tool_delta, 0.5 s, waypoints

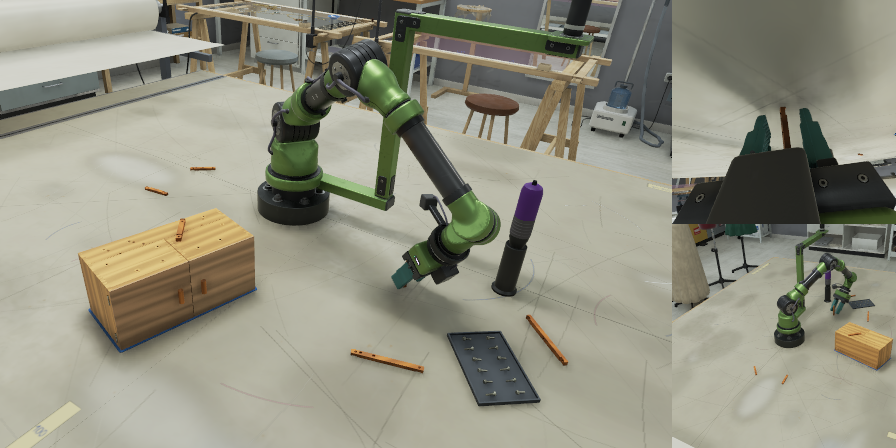R 173 558 772, -30 83 47, -84 1 -55, 37. Camera 1348, 3 51 86, 100 -6 0

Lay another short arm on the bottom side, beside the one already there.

R493500502485549462500
